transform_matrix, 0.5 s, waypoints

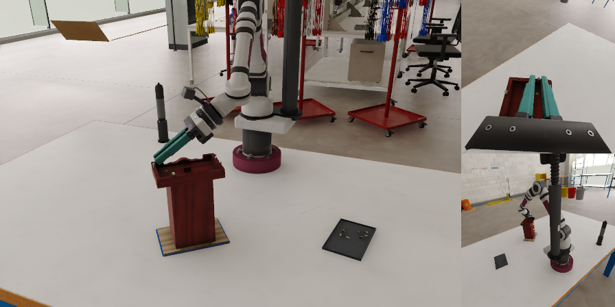R 502 -64 229, 53 -62 -58, -76 -64 -2, 12. Camera 1274 463 649, -83 -37 -41, -40 92 -2
matrix: 0.360 -0.765 0.534 0.502 -0.451 -0.644 -0.618 -0.064 0.817 -0.018 -0.577 0.229; gripper: 0.012

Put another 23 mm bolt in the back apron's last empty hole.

matrix: 0.355 -0.769 0.532 0.500 -0.456 -0.639 -0.619 -0.062 0.816 -0.023 -0.577 0.245
